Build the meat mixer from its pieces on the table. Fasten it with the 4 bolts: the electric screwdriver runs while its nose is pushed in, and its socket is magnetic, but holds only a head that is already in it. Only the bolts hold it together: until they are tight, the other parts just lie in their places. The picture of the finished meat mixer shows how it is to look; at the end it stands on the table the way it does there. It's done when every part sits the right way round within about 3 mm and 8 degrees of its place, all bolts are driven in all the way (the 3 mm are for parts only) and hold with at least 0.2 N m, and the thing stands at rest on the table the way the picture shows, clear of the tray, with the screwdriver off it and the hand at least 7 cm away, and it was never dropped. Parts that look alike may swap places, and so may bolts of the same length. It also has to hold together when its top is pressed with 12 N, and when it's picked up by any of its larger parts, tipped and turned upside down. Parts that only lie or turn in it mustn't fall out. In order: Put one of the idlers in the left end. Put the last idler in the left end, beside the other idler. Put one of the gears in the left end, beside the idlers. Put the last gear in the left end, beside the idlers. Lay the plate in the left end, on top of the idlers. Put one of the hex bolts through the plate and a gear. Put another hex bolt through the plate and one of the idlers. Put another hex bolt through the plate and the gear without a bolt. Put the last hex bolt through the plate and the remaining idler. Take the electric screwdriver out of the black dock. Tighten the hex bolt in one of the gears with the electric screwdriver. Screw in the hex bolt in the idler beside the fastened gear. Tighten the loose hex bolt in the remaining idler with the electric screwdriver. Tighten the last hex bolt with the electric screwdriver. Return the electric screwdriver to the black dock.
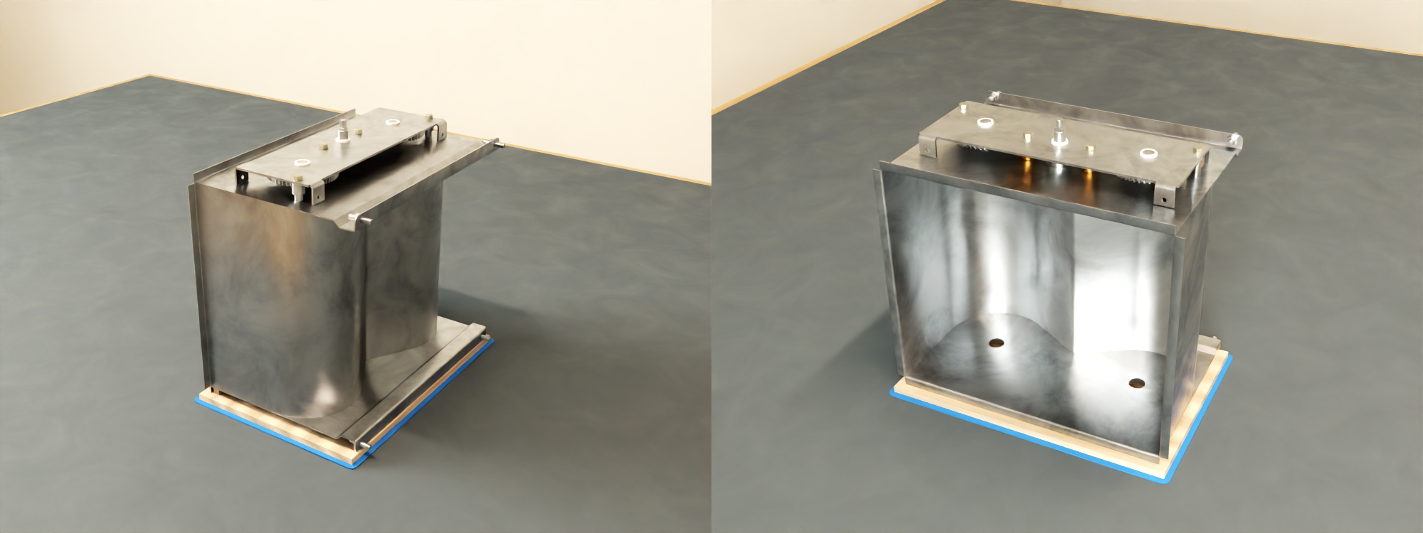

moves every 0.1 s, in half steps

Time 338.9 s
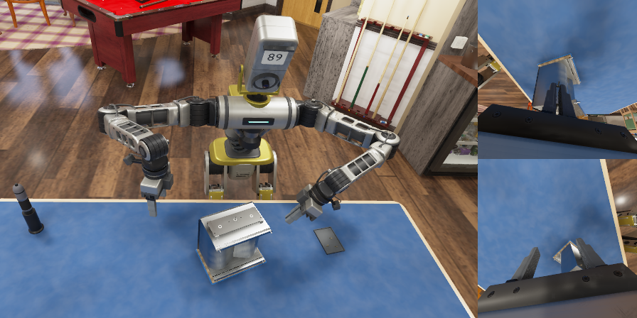C539 R456692415500600500515500599072e411656469 L557710426444583496490489401006e641662477

L413444459504496539500
L412448461504494539500e463516464
Re502504496 L410452460506494540500
L409458457509494542500e452532462
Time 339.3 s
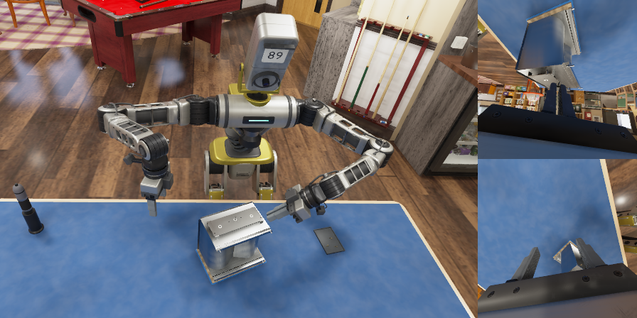C539 R456691415500600499515501599072e411655469 L539698417423564497496491401006e632666469

Re502508496 L409472457510494540500
L411482458509494537500
L419504465509494533500
L434518471507496524500
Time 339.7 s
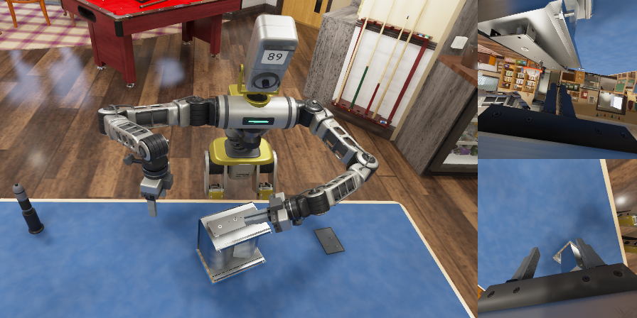C539 R456692415500600500515500599072e411656469 L520694408409541498501498400006e620676461

L452528480503496515500
L472528489501498507500
L487520495
L496510498
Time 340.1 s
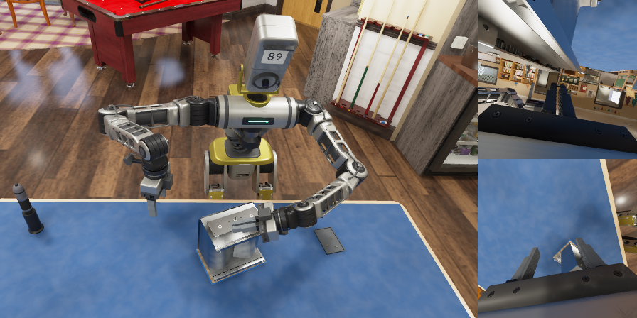C539 R456692415500600499515500599072e411656469 L513699405406535497503500400006e613683459

hold
L500502500
hold
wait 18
L497500501
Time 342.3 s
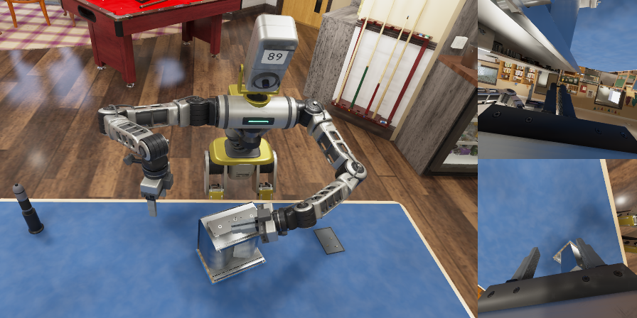C539 R456692415500600499515500599072e411656469 L513700405406535497503500400006e613683459

L488500500
L475502500
L460504498
L454504497
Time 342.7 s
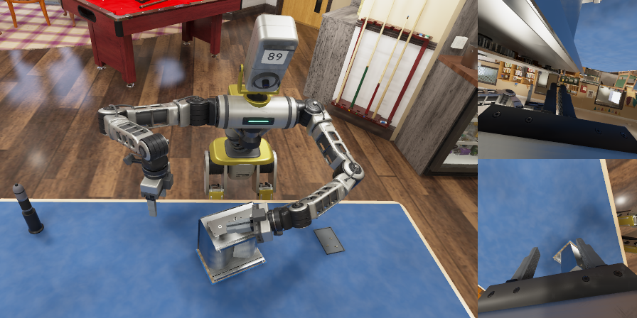C539 R456692415500600499515500599072e411656469 L508700405406535498503500400006e610683458

L453506499
L462508499
L473508499
L486506497
